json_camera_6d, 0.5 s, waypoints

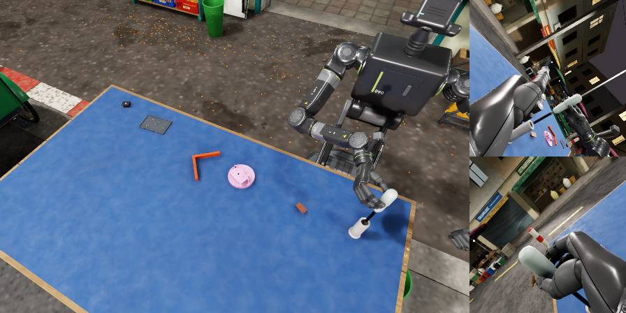R 475 140 863, 54 76 -37, -84 43 -34, 26, tips 16 25 124, 21 67 125, 4 66 125, -13 64 121, -28 63 109. L 695 210 869, -77 -62 15, 59 -60 53, 0, tips 54 -100 78, 23 -46 56, 5 -45 53, -12 -42 46, -29 -43 47. Base. Camera 1065, -1 -59 -81
{"right": {"position": [0.475, 0.140, 0.863], "rotation": [0.105, -0.493, -0.864, -0.837, 0.425, -0.345], "gripper": 0.026, "thumb": [0.016, 0.025, 0.124], "index": [0.021, 0.067, 0.125], "middle": [0.004, 0.066, 0.125], "ring": [-0.013, 0.064, 0.121], "little": [-0.028, 0.063, 0.109]}, "left": {"position": [0.695, 0.210, 0.869], "rotation": [0.243, -0.496, -0.834, 0.594, -0.604, 0.532], "gripper": 0.000, "thumb": [0.054, -0.100, 0.078], "index": [0.023, -0.046, 0.056], "middle": [0.005, -0.045, 0.053], "ring": [-0.012, -0.042, 0.046], "little": [-0.029, -0.043, 0.047]}, "base": [0.000, 0.000, 0.000]}

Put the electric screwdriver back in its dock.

{"right": {"position": [0.476, 0.146, 0.873], "rotation": [0.105, -0.493, -0.864, -0.837, 0.425, -0.344], "gripper": 0.012, "thumb": [0.019, 0.060, 0.110], "index": [0.020, 0.047, 0.119], "middle": [0.005, 0.056, 0.121], "ring": [-0.012, 0.060, 0.120], "little": [-0.028, 0.064, 0.109]}, "left": {"position": [0.695, 0.210, 0.869], "rotation": [0.243, -0.496, -0.834, 0.594, -0.603, 0.532], "gripper": 0.000, "thumb": [0.054, -0.100, 0.078], "index": [0.023, -0.048, 0.056], "middle": [0.005, -0.047, 0.052], "ring": [-0.013, -0.043, 0.046], "little": [-0.029, -0.044, 0.047]}, "base": [0.000, 0.000, 0.000]}
